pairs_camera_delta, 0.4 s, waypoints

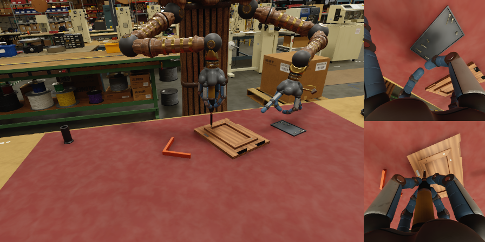R 144 -84 1084, 5 89 45, 81 23 -53, 24, tips 0 -22 179, 24 -3 178, 3 21 178, -20 3 178. L 536 -48 1193, -14 89 43, 45 45 -77, 9, tips 0 14 163, 146 0 157, 0 -14 163, -146 0 157. Base. Camera 589, -5 -89 -44

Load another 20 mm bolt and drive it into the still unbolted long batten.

R: position x=+0 y=-1 z=+0 grip=-14 thumb thumb_x=+1 thumb_y=+26 thumb_z=-16 index index_x=-37 index_y=+2 index_z=-25 middle middle_x=-2 middle_y=-38 middle_z=-27 ring ring_x=+37 ring_y=-4 ring_z=-27 | L: position x=+19 y=+18 z=+0 rotation rx=-1.3 ry=+29.4 rz=+5.0 grip=-1 thumb thumb_x=+0 thumb_y=+0 thumb_z=+0 index index_x=+0 index_y=+0 index_z=+0 middle middle_x=+0 middle_y=+0 middle_z=+0 ring ring_x=+0 ring_y=+0 ring_z=+0 | base forward=+0 left=+0 turn_left=+0.0
